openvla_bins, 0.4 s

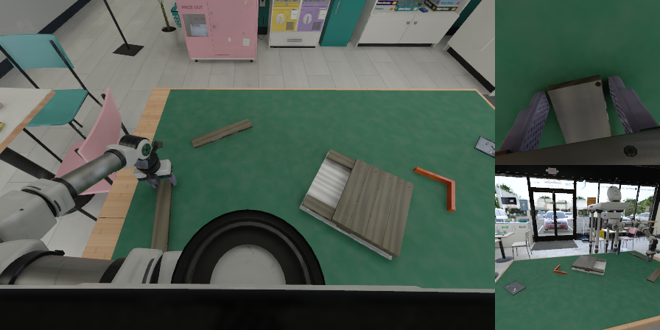R -317 69 732, 0 53 85, 99 -13 8, 63. Base. Camera 670, 0 -53 -85

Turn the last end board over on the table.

128 128 128 128 128 128 132 128 128 128
